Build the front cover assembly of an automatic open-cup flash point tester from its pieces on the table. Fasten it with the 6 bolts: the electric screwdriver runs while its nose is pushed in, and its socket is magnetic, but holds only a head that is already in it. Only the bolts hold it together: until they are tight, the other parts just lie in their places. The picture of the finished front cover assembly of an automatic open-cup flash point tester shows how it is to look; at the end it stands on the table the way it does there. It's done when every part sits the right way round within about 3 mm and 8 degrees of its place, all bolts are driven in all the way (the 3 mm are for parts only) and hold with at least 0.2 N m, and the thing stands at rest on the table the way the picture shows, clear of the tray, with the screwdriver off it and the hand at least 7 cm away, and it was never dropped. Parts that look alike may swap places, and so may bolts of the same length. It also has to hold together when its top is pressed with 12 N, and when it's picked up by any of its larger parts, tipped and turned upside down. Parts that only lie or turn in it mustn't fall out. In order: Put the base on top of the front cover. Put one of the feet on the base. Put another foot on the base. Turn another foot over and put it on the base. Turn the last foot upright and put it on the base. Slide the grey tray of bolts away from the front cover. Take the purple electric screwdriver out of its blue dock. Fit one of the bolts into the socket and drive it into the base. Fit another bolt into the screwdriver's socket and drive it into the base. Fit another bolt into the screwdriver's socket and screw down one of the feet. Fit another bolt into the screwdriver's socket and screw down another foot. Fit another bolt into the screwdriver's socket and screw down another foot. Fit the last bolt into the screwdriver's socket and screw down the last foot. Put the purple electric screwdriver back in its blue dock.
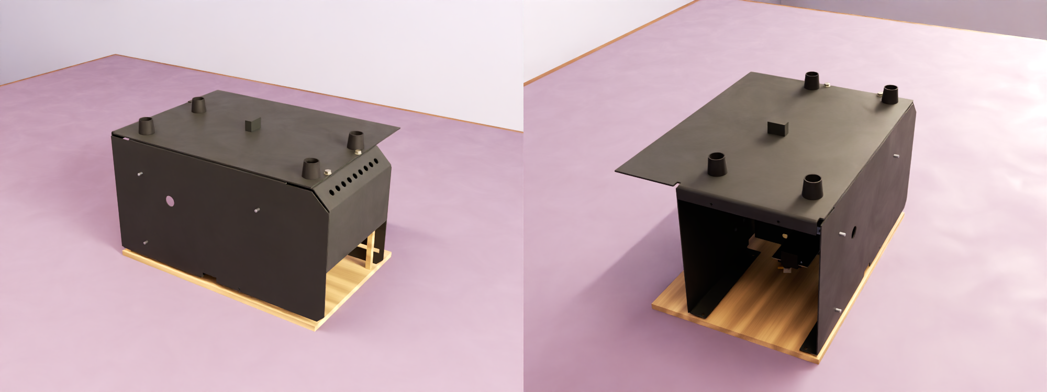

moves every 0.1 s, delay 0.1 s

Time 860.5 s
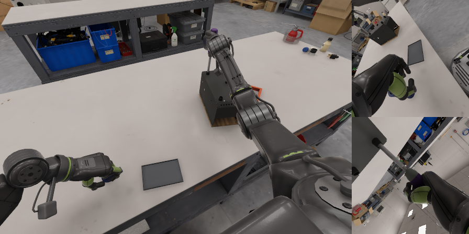C546 R551576447567510574427526563000t535564603i520539566m506537567r491532564l477535563e556586328 L445628302503600502415504448006t517468606i518438608m506456574r490460566l479461560e386600228 E474546

hold
R499498499
R498499500
R497500500
hold
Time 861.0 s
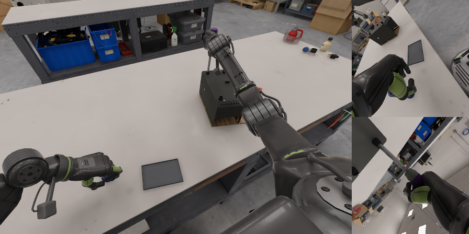C546 R551575447567510574427526563000t535564603i520539566m506537567r491532564l477535563e560583329 L445627302503600502415504448006t517468606i518438608m506456574r490460566l479461560e386600228 E474546

R500502497m499509491
R501502496
R503501496
R503501497500500500500
hold
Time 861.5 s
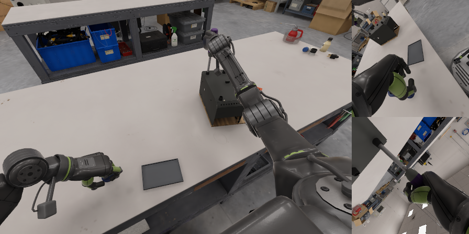C546 R551576447567510574426525563000t535564603i520539566m505537567r491532564l477535563e560583329 L445628302503600502415504448006t517468606i518438608m506456574r490460566l479461560e386600228 E474546

hold
R498499499r498510488
R496500500
R496500499
Ri501508491
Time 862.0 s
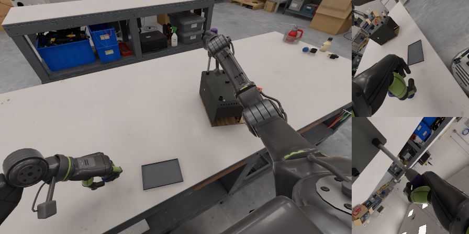C546 R550576447567510574427526563000t535564603i520539566m505537567r491532564l477535563e560583329 L445628302503600502415504448006t517468606i518438608m506456574r490460566l479461560e386600228 E474546

R499499498
R501499499
R503499500
R503499500
R502498500
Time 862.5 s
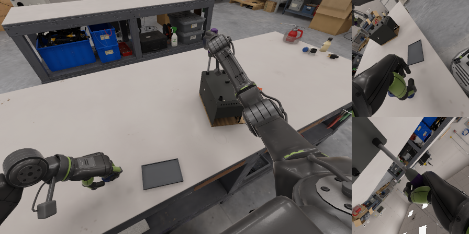C546 R551576447566511574426526563000t535564603i520539566m505537567r491532564l477535563e560583329 L445628303503600502415504448006t517468606i518438608m506456574r490460566l479461560e386600228 E474546

R501498499r499511489
R499498498
R498499496m500509490
R498499495
R499499497
